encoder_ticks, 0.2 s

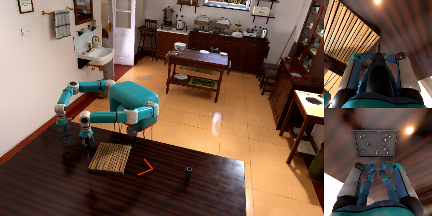R joints 89 45 -83 75 97 -81 15, 561 -204 875, 0 1 -100, 85 53 0, 12, tips 0 -13 123, 13 0 123, 0 12 123, -13 0 123. L joints 105 42 -89 60 -69 89 72, 586 193 1000, 0 -2 -100, 83 56 -2, 22, tips 0 19 122, 18 0 123, 0 -17 122, -18 0 122. Torso joints 375. Base. Camera 1261 1415 2069, -66 -57 -49, -69 72 8
3062,2563,1099,2900,3154,1123,2219,12,0,-13,123,13,0,123,0,12,123,-13,0,123,3241,2530,1035,2736,1267,3065,2869,22,0,19,122,18,0,123,0,-17,122,-18,0,122,375,0,0,2048

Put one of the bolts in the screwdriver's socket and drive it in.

3062,2563,1099,2899,3155,1123,2216,12,0,-13,123,12,0,123,0,13,123,-12,0,123,3241,2530,1035,2736,1267,3066,2869,7,-2,-4,108,-5,6,109,-9,6,108,15,5,97,375,0,0,2048
